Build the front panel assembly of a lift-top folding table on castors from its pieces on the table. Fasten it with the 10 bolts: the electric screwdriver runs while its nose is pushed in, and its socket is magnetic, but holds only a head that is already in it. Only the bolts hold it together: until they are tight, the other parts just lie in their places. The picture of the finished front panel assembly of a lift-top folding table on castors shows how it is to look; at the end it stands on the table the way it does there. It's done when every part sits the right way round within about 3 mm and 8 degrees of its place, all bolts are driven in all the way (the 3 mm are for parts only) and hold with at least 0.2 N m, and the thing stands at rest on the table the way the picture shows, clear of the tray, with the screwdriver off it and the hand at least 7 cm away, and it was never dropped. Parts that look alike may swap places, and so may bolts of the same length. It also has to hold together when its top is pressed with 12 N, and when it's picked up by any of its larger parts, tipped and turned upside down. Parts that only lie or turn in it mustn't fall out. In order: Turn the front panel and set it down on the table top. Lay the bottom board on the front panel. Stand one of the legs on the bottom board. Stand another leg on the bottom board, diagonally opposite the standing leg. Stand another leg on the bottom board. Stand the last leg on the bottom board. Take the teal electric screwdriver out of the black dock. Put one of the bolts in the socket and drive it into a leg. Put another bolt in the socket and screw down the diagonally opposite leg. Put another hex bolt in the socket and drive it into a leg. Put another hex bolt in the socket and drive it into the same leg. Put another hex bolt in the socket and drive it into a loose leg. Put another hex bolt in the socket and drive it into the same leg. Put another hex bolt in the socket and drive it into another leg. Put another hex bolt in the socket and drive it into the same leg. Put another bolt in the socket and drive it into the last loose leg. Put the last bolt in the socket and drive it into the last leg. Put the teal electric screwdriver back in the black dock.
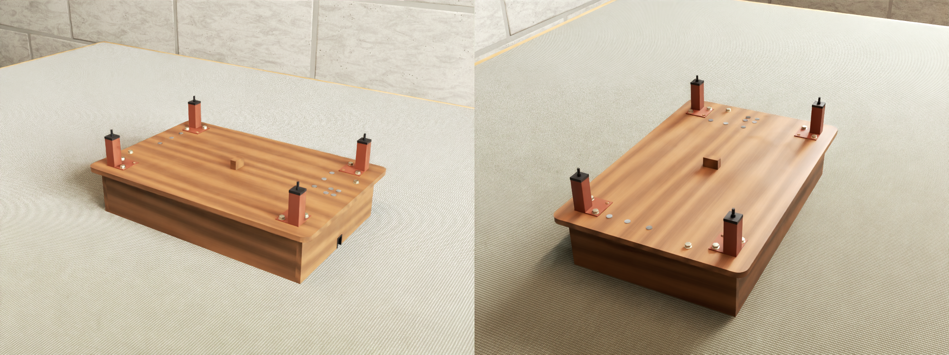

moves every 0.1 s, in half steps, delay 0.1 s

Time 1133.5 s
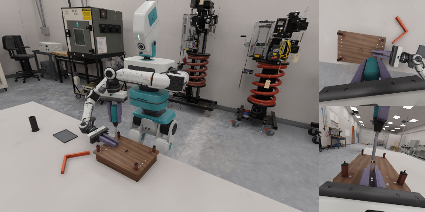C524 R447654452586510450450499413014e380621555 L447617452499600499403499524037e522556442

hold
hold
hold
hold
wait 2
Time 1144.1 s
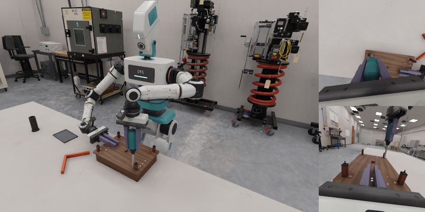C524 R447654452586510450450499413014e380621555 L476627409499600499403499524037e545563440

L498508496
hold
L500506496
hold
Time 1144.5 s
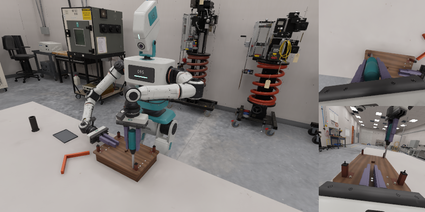C524 R447654452586510450450499413014e380621555 L476627409499600499403499524037e545563440

hold
hold
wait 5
L500508496
hold
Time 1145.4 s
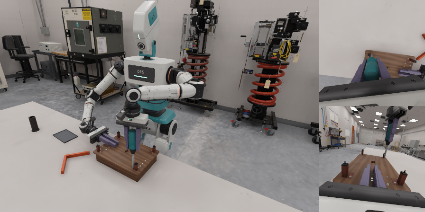C524 R447654452586510450450499413014e380621555 L476627409499600500403499524037e545563440

hold
hold
hold
L498508496
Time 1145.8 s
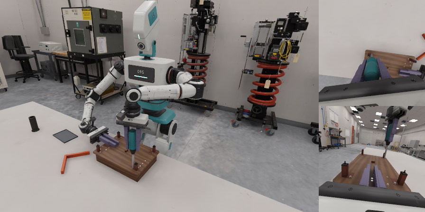C524 R447654452586510450450499413014e380621555 L476627409499600500403499524037e545563440

hold
hold
L500508498
hold
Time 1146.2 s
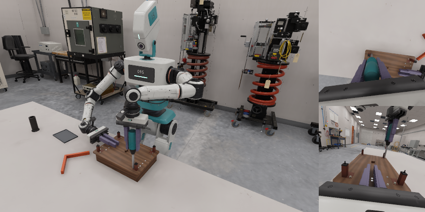C524 R447654452586510450450499413014e380621555 L476627409499600500403499524037e545563440

hold
hold
L500508496
hold
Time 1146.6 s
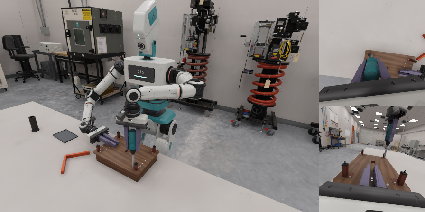C524 R447654452586510450450499413014e380621555 L476627409499600499403499524037e546563440

hold
hold
L500508498
hold
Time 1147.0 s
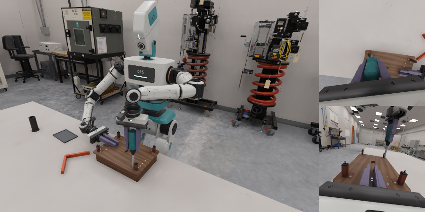C524 R447654452586510450450499413014e380621555 L476628409499600499403499524037e546563440

L500508496
L500508496
hold
hold
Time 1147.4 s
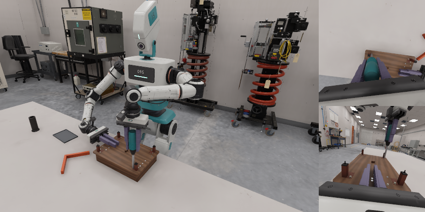C524 R447654452586510450450499413014e380621555 L476628409499600500403499524037e546563440

L500508496
hold
L500508496
hold
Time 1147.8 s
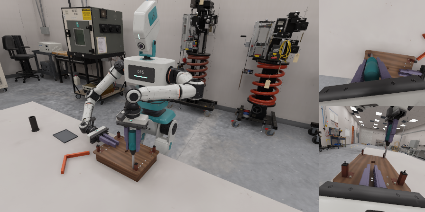C524 R447654452586510450450499413014e380621555 L476628409499600500403499524037e546563440

hold
L500508496
hold
L500508498
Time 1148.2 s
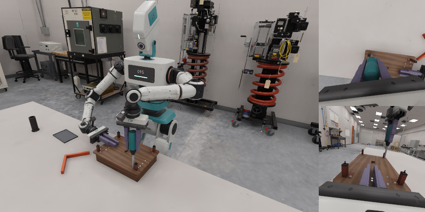C524 R447654452586510450450499413014e380621555 L476628409499600500403499524037e546564440

hold
hold
L500508498
hold
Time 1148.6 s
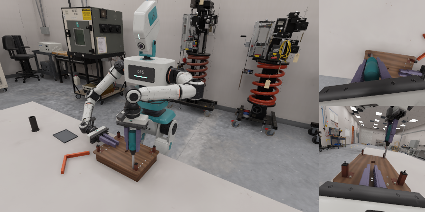C524 R447654452586510450450499413014e380621555 L476628409499600499403499524037e546564440

L498508498
hold
hold
L500508498
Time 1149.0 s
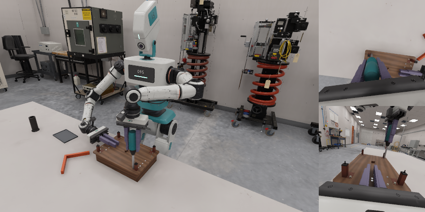C524 R447654452586510450450499413014e380621555 L476628409499600499403500523037e546564440

hold
hold
L500508498
L500510498
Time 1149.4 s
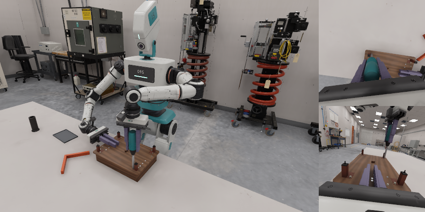C524 R447654452586510450450499413014e380621555 L476628409499600499403499523037e546564440

hold
hold
hold
hold
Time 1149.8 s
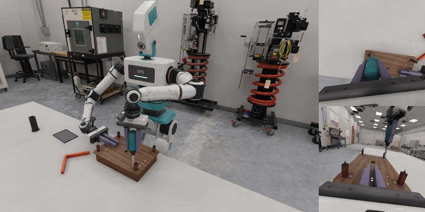C524 R447654452586510450450499413014e380621555 L476629409499600499403499523037e546564440

hold
hold
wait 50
L500504496
L500500496
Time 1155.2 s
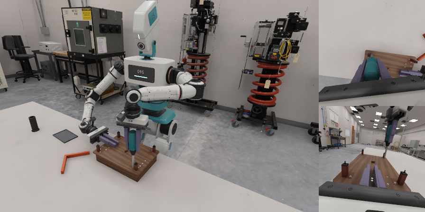C524 R447654452586510450450499413014e380621555 L476629409499600499403499524037e546564440

L498492498
L494482500
L488466505
R496524504 L483454509
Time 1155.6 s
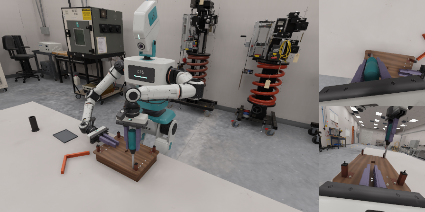C524 R447654452586510450450499413014e380621555 L476626409499600499403500523037e545563440

R496522504 L481448510
R496518504 L483444509
R495512506 L487438509
R493504507504500506500 L491440507
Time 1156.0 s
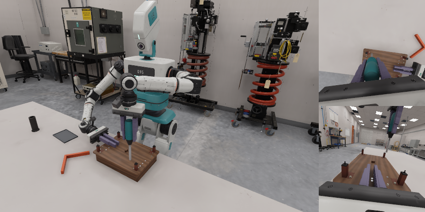C524 R447654452586512450450500413014e380620555 L472613412499600499403499524037e542557440

R489500509 L496454502
R481494512 L500472500
R467490519 L502486498
R454488528
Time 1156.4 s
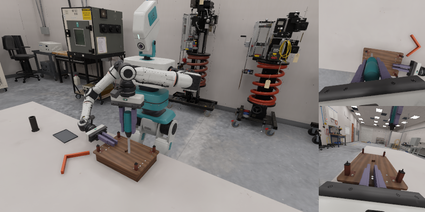C524 R444653454586514450450500413014e377619557 L472606412499600499403499524037e540554441

R439490535
R431486540502500502500
R429478542507500509500
R429468540512500521536
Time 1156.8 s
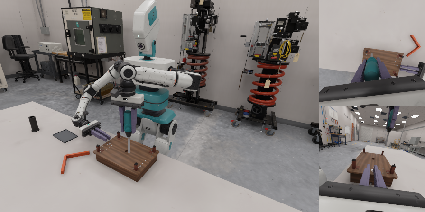C524 R428650463585518450449500414014e370612567 L472606412499600499403499524037e540554441

R437458533519498535500 L500498502
R444448529526498546500
R448440524533498556500 L500498500
R448436524535498561500
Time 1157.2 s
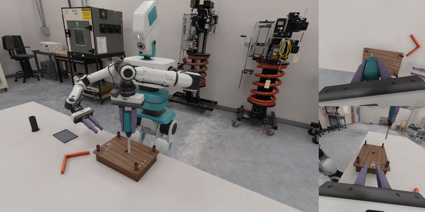C524 R417640469576548456450500413041e361596572 L472606412499600499403499524037e541554441

R446434525537500563500e481400463
R444432527537500565500 Le500494502
R444430527537500565500
R446428526537500563500
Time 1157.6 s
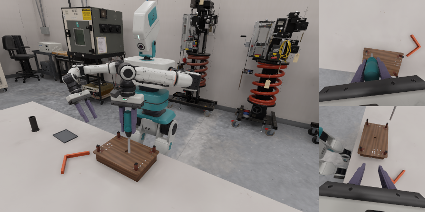C524 R403623476537590478450499413050e357570562 L472606412499600499403499524037e540553441

R450434524535500555500
R457442520528500546500
R471458514521498532500
R485474511514498519500
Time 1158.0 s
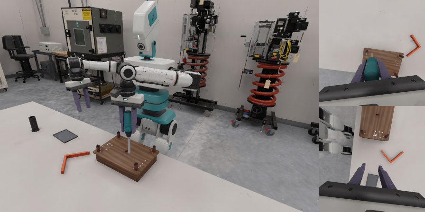C524 R394611479506600495449499414050e360560551 L472606412499600499403499524037e540553441

R495490506507500509500
hold
hold
hold
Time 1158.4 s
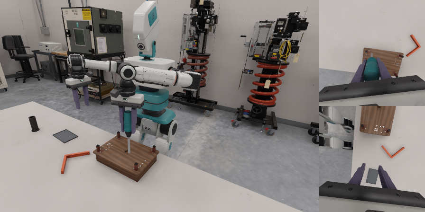C524 R393609480500600500450500414050e362556547 L472606412499600499403499524037e540553441

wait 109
R498500502 B500500497
R497500506 L494498502 B500500492
R491500511500502500500 L482498503500502500500 B500500486
R487500517500506500500 L474496504500506500500 B500500479
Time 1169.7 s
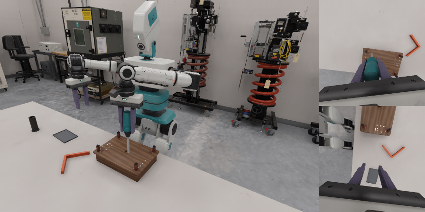C524 R392609482500600500449500414050e361556549 L470606412499600499403499525037e539553440

R486500521500506500500 L472496506500506500500 B500500472
R486500521500506500500 L471496508498506500500 B500500466
R486500521500506500500 L471498508498506500500 B500500460
R490500521500504500500 L473498508500506500500 B500500455
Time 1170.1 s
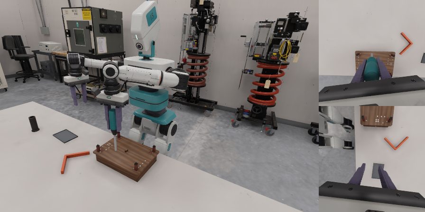C524 R384609494500600500439500421050e360557564 L452606416499600499407499536037e524553438

R490500521500504498500 L475498508500504500500 B500500449
R492500521500506498500 L477496510500504500500 B500500444
R492500523500506500500 L477496512498506500500 B500500439
R494500521500504500500 L479496512 B500500435
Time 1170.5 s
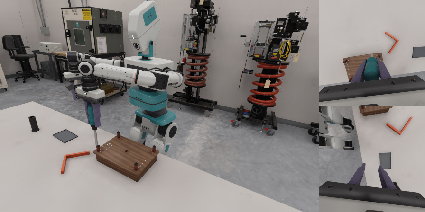C524 R374609517501600500425500434050e362558590 L426606426499600500415500553037e500553436

R495498518500504500500 L481498512500504502500 B500500431
R497500516502504500500 L485498509500504502500 B500500427
R499500514502504500500 L487498511500504500500 B500500424
R499500514 L489496511 B500500422
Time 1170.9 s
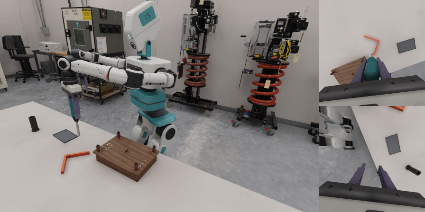C524 R368609546500600500411500454050e373558620 L396606446499600500431499572037e471553440

R501498512500502500500 L491496511500502500500 B500500420
R501498510 L493496509 B500500418
R501500510500502500500 L495496508500502502500 B500500417
R503500508500502500500 L497498506 B500500416
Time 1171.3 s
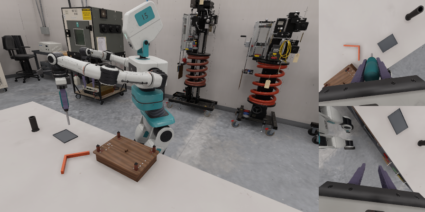C524 R369609580500600500402500479050e393558649 L370606475499600500452500588037e441552451

L498498504 B500500416
B500500417
B500500418
R500500498 L502496496 B500500419
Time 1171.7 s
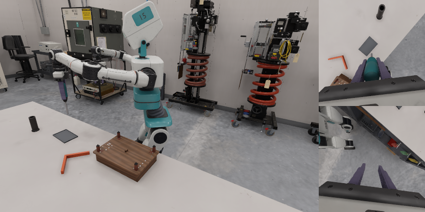C524 R380609611500600500400500506050e421559672 L353606510499600500477499597037e415552468

R498500496 L503496494 B500500422
R498500494500498500500 L503496492 B500500424
R495500492 L501498490500498500500 B500500427
R493500491500498500500 L501498488 B500500431
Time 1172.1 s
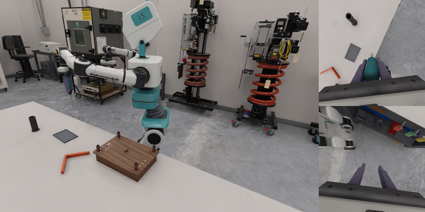C524 R395609636500600499404500529050e450558685 L346606544499600501501499600037e397552488

R491500491500498500500e489490493 L501498484500496500500 B500500435
R491498489502496500500 L501498482 B500500439
R489498489500496500500 L501496482500496502500 B500500443
R487500489500496500500 L500496480500496500500 B500500448
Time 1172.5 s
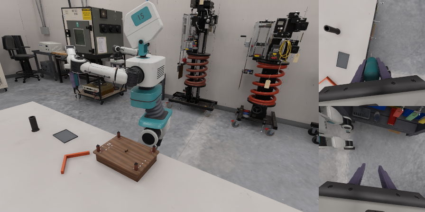C524 R411609652500600500411500546050e474557690 L346606571499600501519499598037e384552506

R487500489500496500500 L498498478500496500500 B500500454
R485500487500496500500 L496498476500496500500 B500500460
R483498485500494500500 L496498472500494500500 B500500466
R481498486500494500500 L496496472500494500500 B500500472
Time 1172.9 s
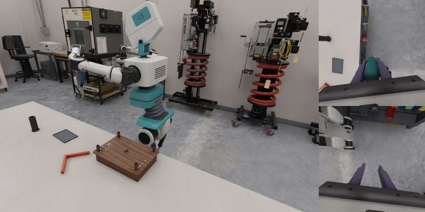C524 R422609661500600499417500556050e490557690 L349606587499600501530500595037e378553518

R481500486500494500500 L494496472500494500500 B500500479
R479500488500494500500 L494498472500494500500 B500500485
R479500486500494500500 L494498470500494500500 B500500491
R481500486500496500500 L494498470500496500500
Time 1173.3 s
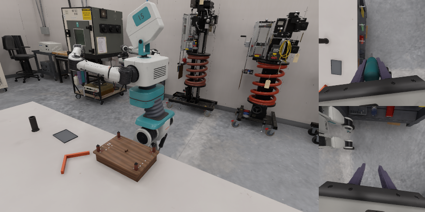C524 R425609662500600499418501558050e494556689 L350606591499600501532500595037e374553520

R483500487502496500500 L496498474500496498500
R485500491502496502500 L498498480500496498500
R492500495 L499498488
L500496496
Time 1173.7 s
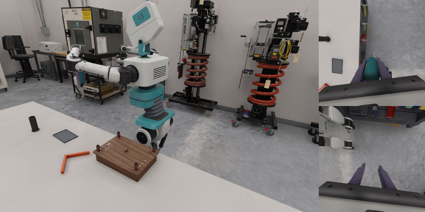C524 R422609660500600500417500555050e490556688 L349606586499600501529499596037e374553516

hold
hold
hold
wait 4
B506500501
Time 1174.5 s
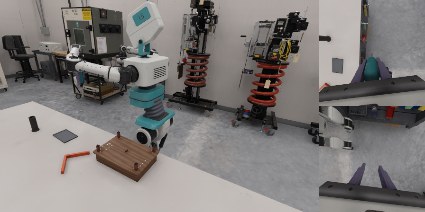C524 R422609660500600500417500555050e490556688 L348606586500600501529500596037e374553516

R498500498 L500498496 B518500504
R492502497500498500500 L495500492500498500500 B533500507
R486504497 L493502491 B546500510
R488502497500498498500 L495500490500498498500 B554501512
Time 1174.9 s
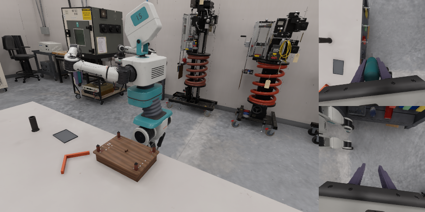C524 R414609662499600500416499554050e482556691 L342606587499600501528500596037e368553517

R494500497 L497498492500498498500 B555501512
R498500496500498500500 L500498494 B550501511
R502498500 L502496500 B540500508
R508498501 L504496506 B526500505
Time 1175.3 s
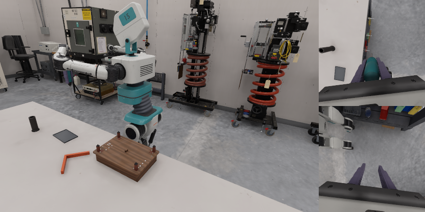C524 R388609671500600500413500550050e455556702 L320606592500600501523499597037e349554523

R512498505500502502500 L505494510500502502500 B510500502
R512498503500504502500 L507494509
R510496503 L507494507500502502500
hold
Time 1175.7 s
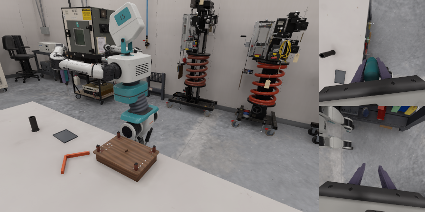C524 R383609674499600500413499550050e450556706 L314606596500600500523500597037e344553527

R500502502 L498500504
hold
hold
L500496500
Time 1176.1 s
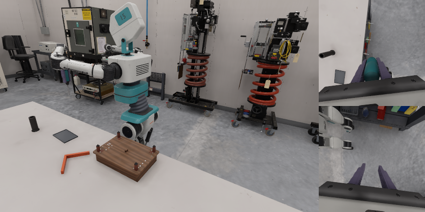C524 R384609674499600500413499550050e451556706 L315606596499600500524500597037e344553528

hold
hold
hold
hold
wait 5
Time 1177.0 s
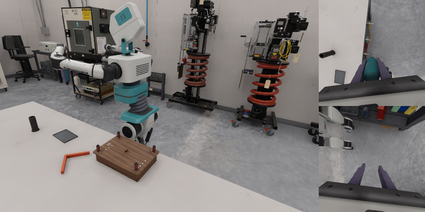C524 R384609674499600500413499550050e451556706 L315606596499600500524500597037e344553528

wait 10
L500498494500498500500
L495498482500496500500
L489500465500490500500
L483502445500486500500
L478504426500480500500
